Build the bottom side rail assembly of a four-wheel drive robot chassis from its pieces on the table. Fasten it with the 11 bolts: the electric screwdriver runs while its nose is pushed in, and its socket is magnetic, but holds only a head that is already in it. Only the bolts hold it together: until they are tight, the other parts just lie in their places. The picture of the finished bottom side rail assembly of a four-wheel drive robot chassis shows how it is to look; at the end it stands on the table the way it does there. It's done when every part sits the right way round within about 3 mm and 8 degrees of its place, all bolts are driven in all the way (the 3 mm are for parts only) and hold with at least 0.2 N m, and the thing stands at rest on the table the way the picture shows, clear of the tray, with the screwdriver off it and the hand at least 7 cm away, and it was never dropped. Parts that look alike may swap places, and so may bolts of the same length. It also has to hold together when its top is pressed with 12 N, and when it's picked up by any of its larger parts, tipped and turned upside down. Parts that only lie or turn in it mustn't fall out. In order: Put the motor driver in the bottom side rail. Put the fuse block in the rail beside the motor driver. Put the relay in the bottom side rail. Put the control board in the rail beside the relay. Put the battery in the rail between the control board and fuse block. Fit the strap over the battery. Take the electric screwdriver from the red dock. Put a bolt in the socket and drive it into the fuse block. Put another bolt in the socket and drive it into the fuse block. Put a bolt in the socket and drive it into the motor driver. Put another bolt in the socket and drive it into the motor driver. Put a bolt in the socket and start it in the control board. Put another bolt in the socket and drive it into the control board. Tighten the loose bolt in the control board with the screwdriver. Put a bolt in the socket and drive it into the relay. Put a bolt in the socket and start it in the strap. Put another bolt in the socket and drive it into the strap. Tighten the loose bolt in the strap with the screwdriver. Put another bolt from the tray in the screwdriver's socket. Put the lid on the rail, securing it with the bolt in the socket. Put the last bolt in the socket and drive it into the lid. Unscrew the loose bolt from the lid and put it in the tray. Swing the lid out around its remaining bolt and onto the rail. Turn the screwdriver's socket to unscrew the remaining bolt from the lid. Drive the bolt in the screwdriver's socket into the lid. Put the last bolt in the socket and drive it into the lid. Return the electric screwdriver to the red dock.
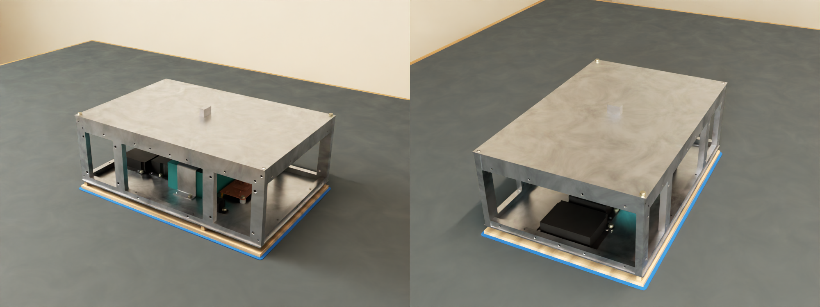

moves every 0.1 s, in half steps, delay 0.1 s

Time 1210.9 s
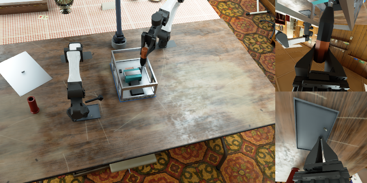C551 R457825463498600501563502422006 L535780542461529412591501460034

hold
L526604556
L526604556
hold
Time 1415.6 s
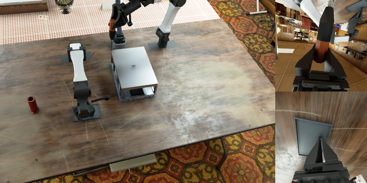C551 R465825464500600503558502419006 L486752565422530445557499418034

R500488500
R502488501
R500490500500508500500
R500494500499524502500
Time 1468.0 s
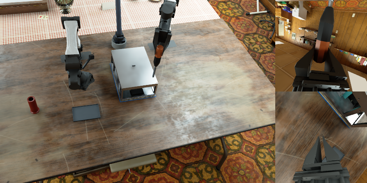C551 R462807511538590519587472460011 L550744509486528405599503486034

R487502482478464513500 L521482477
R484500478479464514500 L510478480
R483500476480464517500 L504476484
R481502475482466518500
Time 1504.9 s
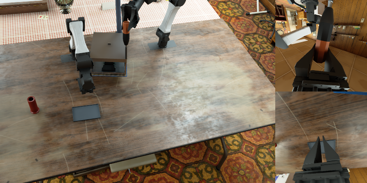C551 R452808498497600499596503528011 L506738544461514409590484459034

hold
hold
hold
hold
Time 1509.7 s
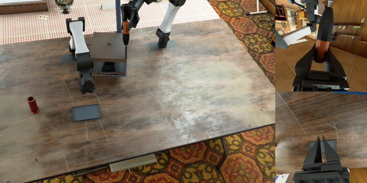C551 R452808498497600499596503528011 L506738544461514409590484459034

hold
hold
hold
hold
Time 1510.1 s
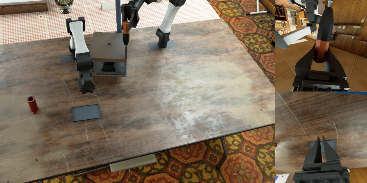C551 R452808498497600499596503528011 L506738544461514409590484459034

hold
hold
hold
hold
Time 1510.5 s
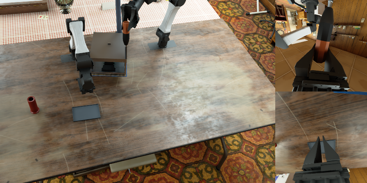C551 R452808498497600499596503528011 L506738544461514409590484459034

hold
hold
hold
hold
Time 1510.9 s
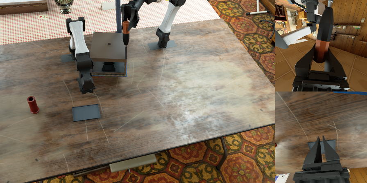C551 R452808498497600499596503528011 L506738544461514409590484459034

hold
hold
hold
hold
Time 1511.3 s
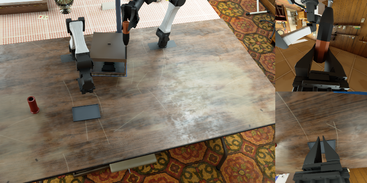C551 R452808498497600499596503528011 L506738544461514409590484459034

hold
hold
hold
hold
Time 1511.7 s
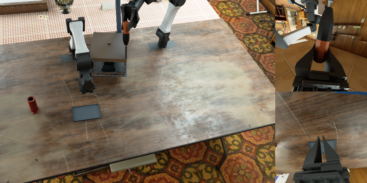C551 R452808498497600499596503528011 L506738544461514409590484459034

hold
hold
hold
hold
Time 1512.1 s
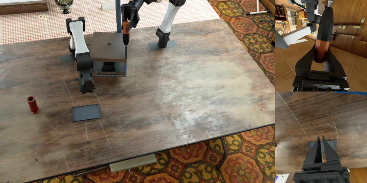C551 R452808498497600499596503528011 L506738544461514409590484459034

hold
hold
hold
hold
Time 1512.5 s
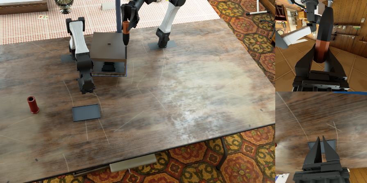C551 R452808498497600499596503528011 L506738544461514409590484459034

hold
hold
hold
hold
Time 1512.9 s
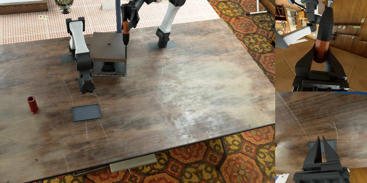C551 R452808498497600499596503528011 L506738544461514409590484459034

hold
hold
hold
hold
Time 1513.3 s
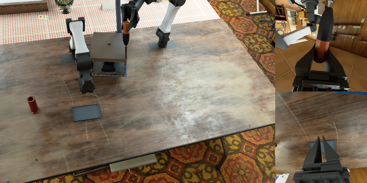C551 R452808498497600499596503528011 L506738544461514409590484459034

hold
hold
hold
hold
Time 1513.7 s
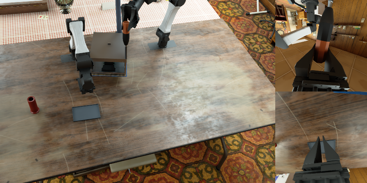C551 R452808498497600499596503528011 L506738544461514409590484459034

hold
hold
hold
hold
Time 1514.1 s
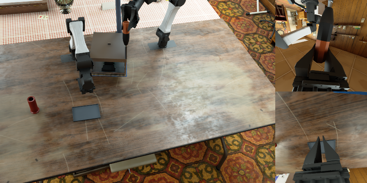C551 R452808498497600499596503528011 L506738544461514409590484459034

hold
hold
hold
hold
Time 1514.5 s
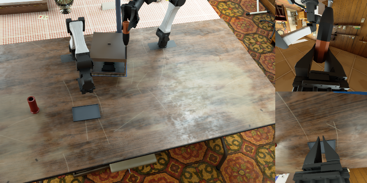C551 R452808498497600499596503528011 L506738544461514409590484459034

hold
hold
hold
hold
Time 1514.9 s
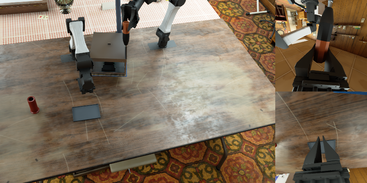C551 R452808498497600499596503528011 L506738544461514409590484459034

hold
hold
hold
hold
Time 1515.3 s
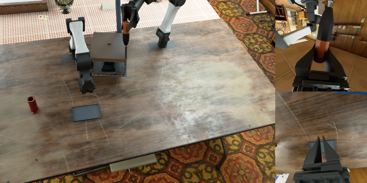C551 R452808498497600499596503528011 L506738544461514409590484459034

hold
hold
hold
hold
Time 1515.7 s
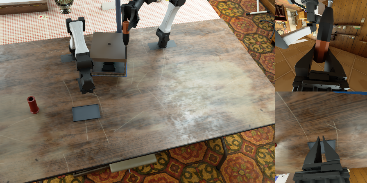C551 R452808498497600499596503528011 L506738544461514409590484459034

hold
hold
hold
hold
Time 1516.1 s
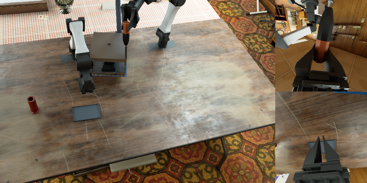C551 R452808498497600499596503528011 L506738544461514409590484459034

hold
hold
hold
hold
